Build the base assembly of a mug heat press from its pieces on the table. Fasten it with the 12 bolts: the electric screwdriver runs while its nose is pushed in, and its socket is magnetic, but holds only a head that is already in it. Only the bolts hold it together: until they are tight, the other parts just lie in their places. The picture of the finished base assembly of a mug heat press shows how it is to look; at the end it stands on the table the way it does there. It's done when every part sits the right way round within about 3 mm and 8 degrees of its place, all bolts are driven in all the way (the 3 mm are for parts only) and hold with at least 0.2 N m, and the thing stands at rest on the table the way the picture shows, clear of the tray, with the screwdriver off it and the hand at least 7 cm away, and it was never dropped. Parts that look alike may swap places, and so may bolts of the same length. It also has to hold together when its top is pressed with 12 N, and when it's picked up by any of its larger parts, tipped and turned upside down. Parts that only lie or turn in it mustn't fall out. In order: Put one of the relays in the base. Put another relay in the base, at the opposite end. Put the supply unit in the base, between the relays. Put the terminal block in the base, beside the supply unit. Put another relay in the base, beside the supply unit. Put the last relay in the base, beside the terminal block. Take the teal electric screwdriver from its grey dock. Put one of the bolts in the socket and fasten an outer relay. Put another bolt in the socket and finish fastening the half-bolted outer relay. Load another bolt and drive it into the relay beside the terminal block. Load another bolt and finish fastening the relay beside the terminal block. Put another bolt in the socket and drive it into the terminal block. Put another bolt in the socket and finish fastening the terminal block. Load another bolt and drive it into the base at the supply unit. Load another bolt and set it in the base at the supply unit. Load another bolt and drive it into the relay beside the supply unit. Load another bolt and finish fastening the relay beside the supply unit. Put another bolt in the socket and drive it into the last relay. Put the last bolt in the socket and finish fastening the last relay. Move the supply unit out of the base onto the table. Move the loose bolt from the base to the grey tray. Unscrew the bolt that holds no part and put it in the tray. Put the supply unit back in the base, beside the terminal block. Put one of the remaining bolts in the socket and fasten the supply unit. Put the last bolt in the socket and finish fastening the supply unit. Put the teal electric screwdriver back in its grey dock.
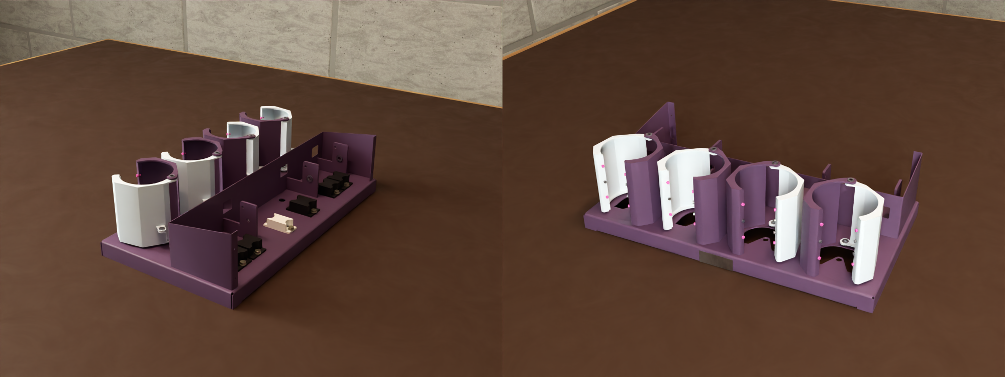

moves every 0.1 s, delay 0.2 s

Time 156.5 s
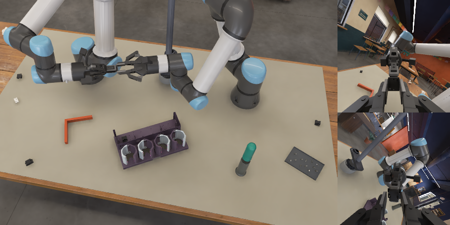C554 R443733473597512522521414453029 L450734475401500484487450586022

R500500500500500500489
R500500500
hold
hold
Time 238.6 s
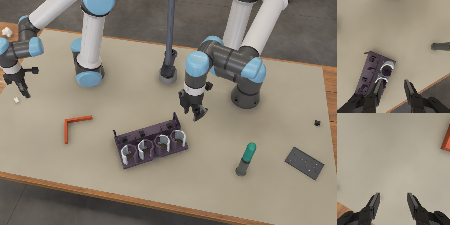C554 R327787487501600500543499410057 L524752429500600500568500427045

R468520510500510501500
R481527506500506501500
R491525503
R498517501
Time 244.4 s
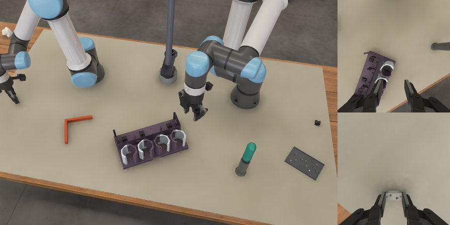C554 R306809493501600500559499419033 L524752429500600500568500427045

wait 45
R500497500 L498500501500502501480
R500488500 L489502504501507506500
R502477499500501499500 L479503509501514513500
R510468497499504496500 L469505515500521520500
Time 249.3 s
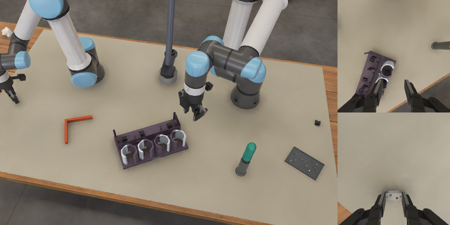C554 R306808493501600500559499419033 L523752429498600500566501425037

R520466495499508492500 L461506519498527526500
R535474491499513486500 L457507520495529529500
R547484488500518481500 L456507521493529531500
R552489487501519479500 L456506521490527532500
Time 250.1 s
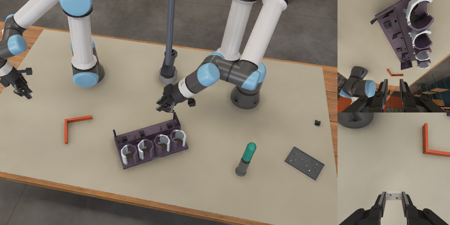C554 R335790485535593493521485403033 L489757445433574510490504401025

R545491489505515479500 L463504519482515530500
R545491489507514479500 L464505517483512527500
R549490488508515478500 L464506516486509523500
R551489488509515477500 L467507514490506517500
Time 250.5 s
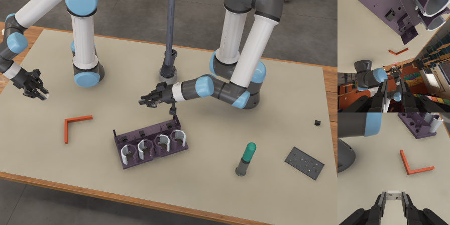C554 R355786480559580489493491401033 L472758453411544514471469410025

R552489488511514476500 L470509510494503511500
R552489488512512476500 L476507506
R552489488512511476500 L484504503500501503500
R551488488513511476500 L492502501
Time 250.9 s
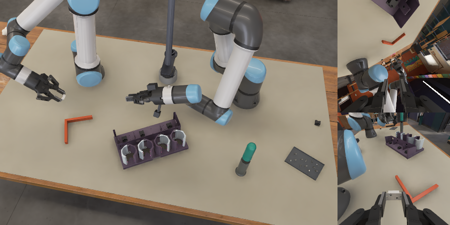C554 R378781475579560486473512404033 L458762458405528515472451417025

R551488488514509476500 L497501500
R552489488515508476500
R551490488515507476500
R551489487515505476500
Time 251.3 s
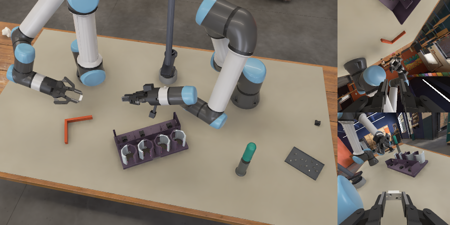C554 R400776470593533483470541414033 L455762458405527516472451417025

R551489488516503476500
R550489488516502476500
R548489489516502476500
R543490490514500479500
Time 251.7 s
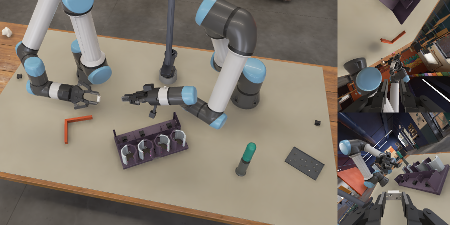C554 R422771464598504483485568429033 L455762458405526516473451417025

R536492491512499482500
R526495493509499487500
R517497496506500491500
R509498498504500495500
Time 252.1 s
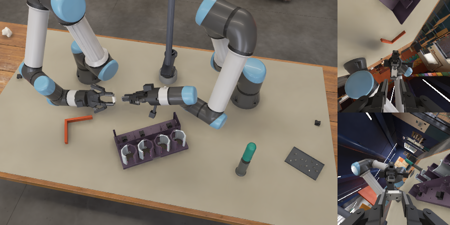C554 R440767460596479482507582443033 L455762458405526516473451417025

R503500499
hold
hold
hold
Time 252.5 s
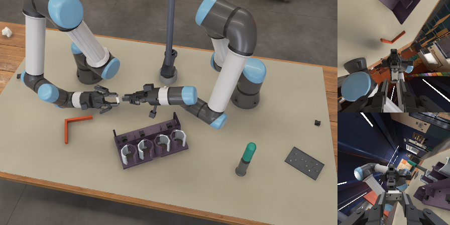C554 R443767459595474481512584447033 L455762458405526516473451417025

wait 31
L495501500
L489503500
L487504501500500499500
L489503501
L493502501
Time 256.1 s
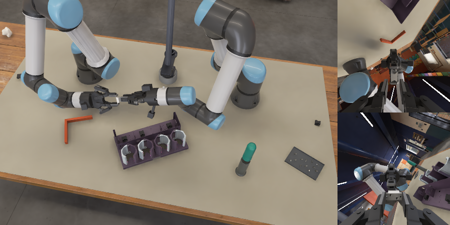C554 R443767459595474481512584447033 L453763458405526516472451417025

R500500500 L497501501
hold
hold
L500500500500499500489
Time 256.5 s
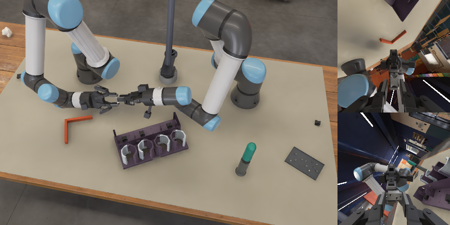C554 R443767459595474481512584447033 L449764459405527516472451417025

hold
hold
hold
L500500500500501500492
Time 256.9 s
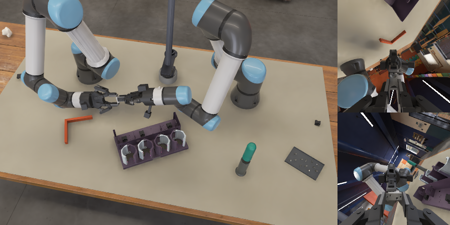C554 R443767459595474481512584447033 L449764459405527515473451417015

L500500500500501500492
L500500500500500500493
hold
hold
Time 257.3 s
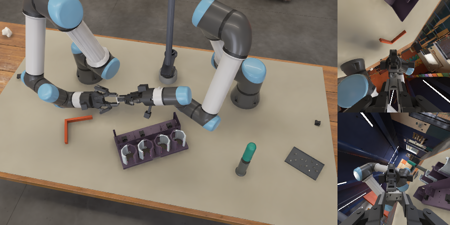C554 R443767459595475481512584447033 L449764459405527516472451417014

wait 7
R500500500500500499500
hold
hold
hold
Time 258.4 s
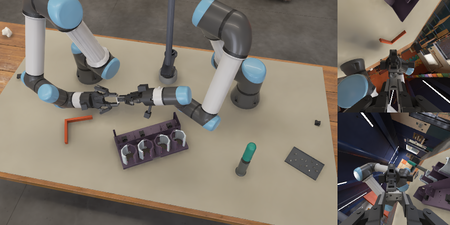C554 R443767459595474481512584447033 L449764459405527515473452417014

hold
hold
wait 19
R500500500500500500515
R500500500500500500512
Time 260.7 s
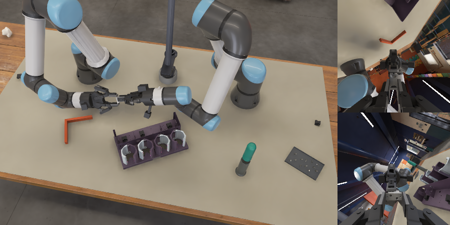C554 R443767459595474481513584447033 L449764459405527515473452417014

hold
R494501501 L506498499
R485504502500500500485 L514496498
R480503503496499502500 L516488498493500503500
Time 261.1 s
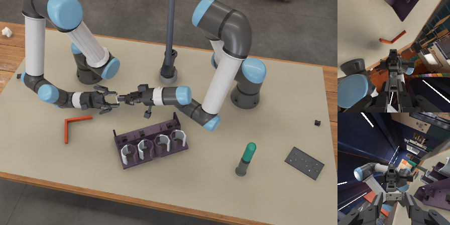C554 R443767459595474481513584447045 L450764459405527516473451417014

R479500504488499504500 L512478500482499507500
R489492503477498506500 L504469503471498510500
R506482500468496508500 L496466505465496512500
R517475498461494508500 L491464506463494512500
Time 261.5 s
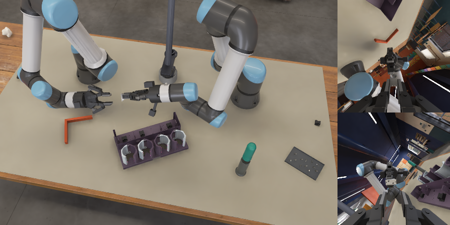C554 R434767461596475485510577437030 L455757458403523510477435427014

R519474497459494506500 L490464506463493510500
R521476497463495503500 L491468505467493508500
R525478498467495501500 L493474504472493506500
R528483500475495500500 L495481503479494504500
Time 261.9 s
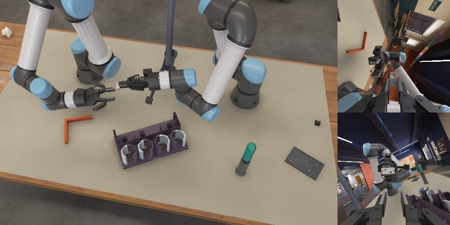C554 R441757460599484505510532406030 L452741461401509493494404472014

R528489502485497500500 L496487502486496503500
R523494503494499499500 L498493500492498501500
R516497503
R509499502 L500500500
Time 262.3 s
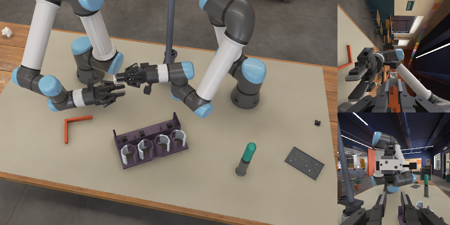C554 R453751460598488516516501401030 L450734462401500485500400499014

R504500500500501500500
R501500500
hold
hold
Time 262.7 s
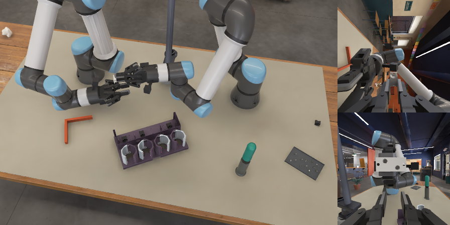C554 R457750461598488515516500401030 L450734462401500484500400500014

hold
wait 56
R492501498 L503503498502500494500
R481502497 L508507496504500486500
R474503496 L514513494507499476500
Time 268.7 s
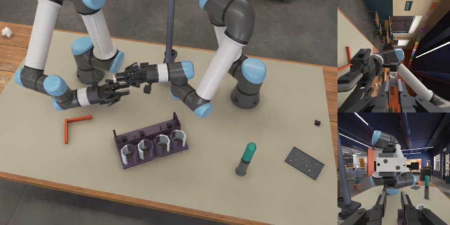C554 R456750461598488515515500401030 L450734462401501484499400500014

R471503496500500501500 L518517493509498469500
R468504499500500503526 L521521492510497464500
R464506506500499506500 L524525492510497461500
R461509512500499509500 L527529492510497459500
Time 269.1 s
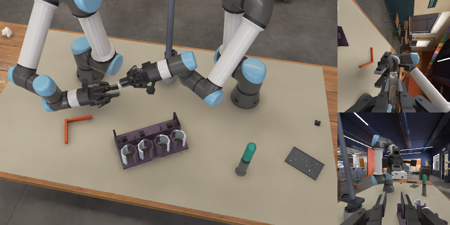C554 R444751459598489514515501401030 L455740458408536485465407489014

R458511518501499513500 L530535492510496458500
R455512523501499516500 L530540492509495459500
R454513525500500518500 L528544492507496463500
R454513525500500518500 L526546492506496467500
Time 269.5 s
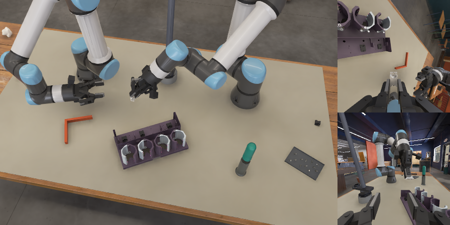C554 R427755465599503515515504401056 L466754454444582491421444475014

R453513525501499518500 L523547492505496471500
R453513525501499517500 L520545492504497475500
R454513525501499517500 L514541493503498482500
R454513525501500518500 L509538495502499490500
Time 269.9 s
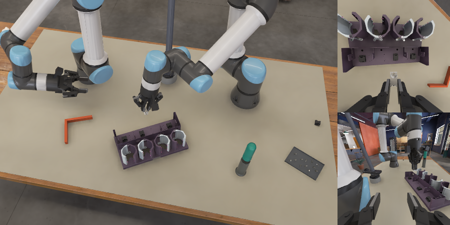C554 R407761476595527513512508401056 L477774451486599497407486467014

R454513524500500517500 L504534496500500496500
R453513525500500517500 L502532496
R452513525501500518500 L501529497
R452512524501500518500 L501526498
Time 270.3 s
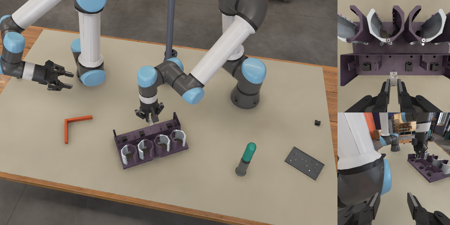C554 R386767487586550512507511401056 L480790448500600500406500466014

R452512524501501517500 L500519499
R453512524500501517500 L500513499
R453513525500501518500
R452513525500502518500 L500502500
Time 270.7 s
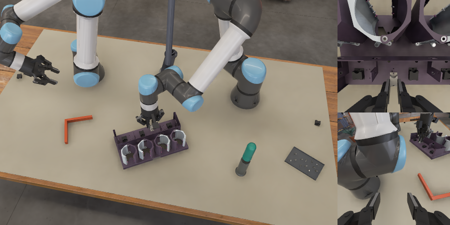C554 R366772498572569510502512401056 L481800448500600500406500466014

R452512525500502517500
R451512525500502518500
R451512524500502518500
R451512524500502518500
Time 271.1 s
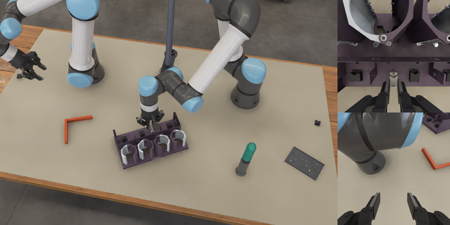C554 R345778508553584507495511401056 L481801448500600499406500466014

R452511524499502518500
R452511525499502518500
R451511525499503518500
R451512524498503518500
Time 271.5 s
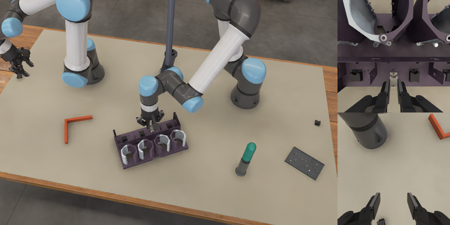C554 R324783519531595504489507401056 L481801448500600499406499466014

R454515523498503517500
R461519520499502515500
R474525514499501510500
R486527508500501506500
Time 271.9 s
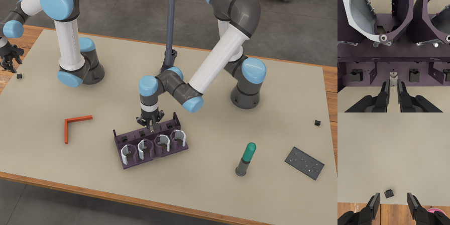C554 R304789529509600500483501401056 L481801447500600499406499466014

R494522502500501504500
R499515500
R500508500
hold
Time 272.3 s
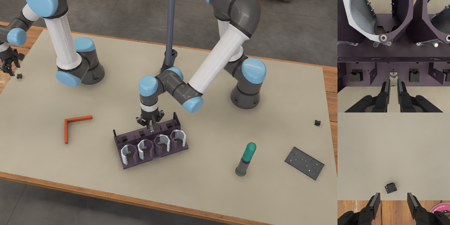C554 R298799532502600499481499402056 L481801447500600499406500466014

hold
hold
hold
hold
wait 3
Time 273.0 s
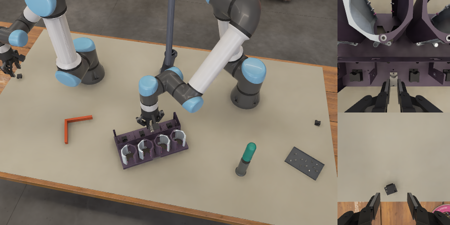C554 R298800532501600499481499402056 L481801448500600499406500466014

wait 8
L501502500501500500500
L501504499502500501500
L501505499
L500505499
L500504500
L501504500
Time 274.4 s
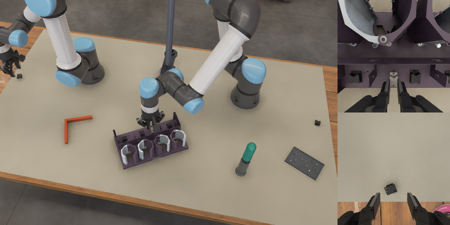C554 R298800532501600499481499402056 L481803447499600501406499466014

L501503500
L500503500
L500503500
L500503500
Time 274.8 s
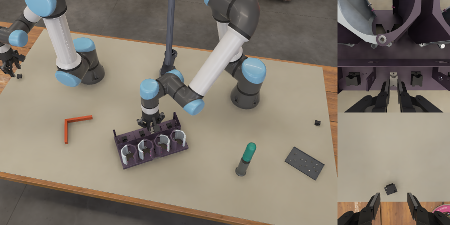C554 R298800532501600499481499402056 L481804447499600501406499466014

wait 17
L500502500
L500501500500500500514
L500501500500500500507
hold
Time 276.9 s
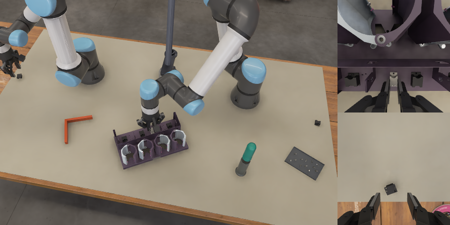C554 R298800532501600499481499402056 L481805447499600501406499466014

hold
hold
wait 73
R500500500500500500480
R500501500500506500500 L500492500
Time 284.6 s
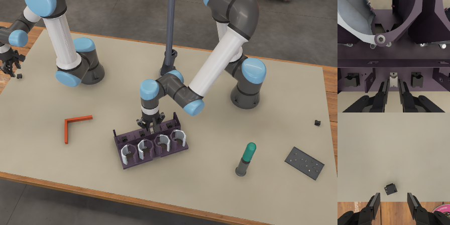C554 R298800532501600499481499402056 L481805447499600501406499466022

R500502501500515500500 L500482500
R500504502500525500500 L500472501
R499506502500534500500 L499466503
R499507502500540500500 L498462505
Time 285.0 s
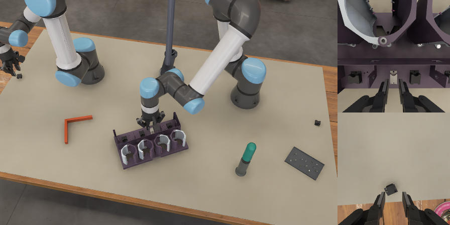C554 R298800532501600499471499404036 L481801447499600501406499466021

R499506503500541500500 L498462506500500500500
R499505503500539500500 L498469505
R499505502500537500500 L498479503
R499506501500531500500 L499490502
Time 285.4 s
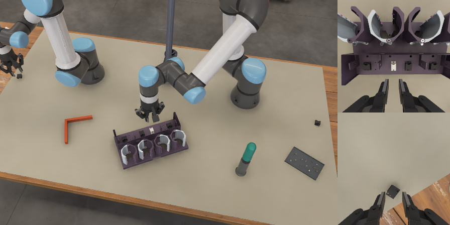C554 R298803533501600499424500435036 L481785449498600501406499466021

R500506501501523500500 L500497501
R500507501501514500500
R500509500500506501500
R501508500
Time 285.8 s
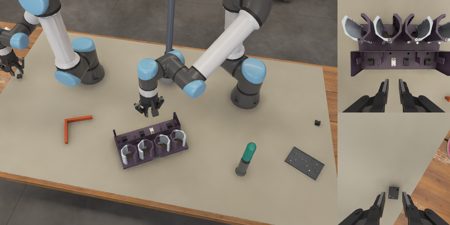C554 R298806534501600500403501476036 L480780450498600501406499466021

R501504500500500500486
R500501500
hold
hold
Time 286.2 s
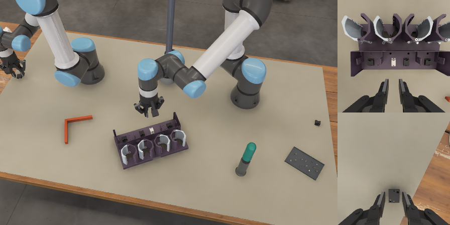C554 R298809534500600500402500482031 L480780450498600501406499466021

R500500500500500500490
R500500500500500500490
R500500500500500500490
hold
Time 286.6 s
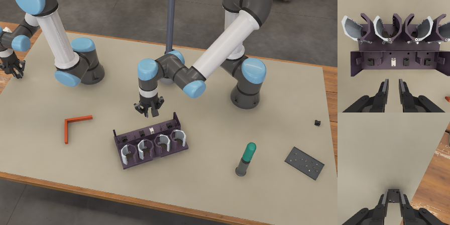C554 R298809534500600500402500482023 L480780450498600501406499466021

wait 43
R500495500 L496497501501498503508
R500483500 L488491503501493509500
R503471498499498499500 L479482506502487517500
R510464493499492495500 L469474509505481525500
R520463487498484491500 L463469510508477531500
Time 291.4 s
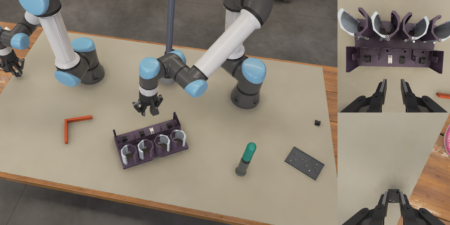C554 R298804534500600500402500481023 L476777451489599502409491459029

R533467479495476486500 L462468511511477533500
R541472474492471483500 L461466512514478533500
R543475473490468482500 L460465511517479534500
R544476473488468481500 L460466511519481534500
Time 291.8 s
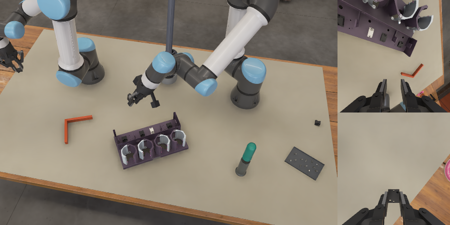C554 R309789527514599497411511455023 L461764456447585503438464430029

R544476472486470482500 L461467511521485534500
R544476471483470482500 L460466511523487535500
R543475472481471482500 L461465511524490535500
R543475473479472483500 L462468512523493532500
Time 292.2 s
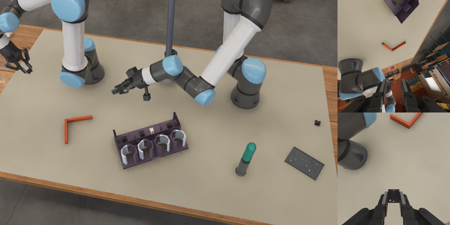C554 R328778515540591492445517418023 L444748460413549504478468408029

R543475473477474484500 L464475510520497527500
R544475472475475484500 L465482508515499521500
R543475472474476484500 L468490505509500513500
R543475472473478484500 L473495503505500508500
